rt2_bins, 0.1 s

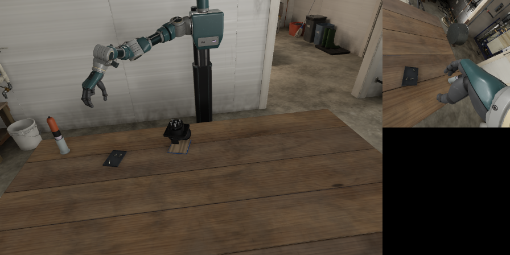R 623 -603 273, 0 0 -100, 71 -71 0, 62, tips 15 8 125, 23 85 125, 6 85 125, -10 40 66, -21 39 60. Base. Camera 1659 -242 761, -83 6 -56, 11 99 -6

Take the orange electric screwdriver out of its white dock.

0 128 128 128 128 128 128 90 128 128 128 128 128 128 128 128 128 128 128 128 128 128 128 128 112 128
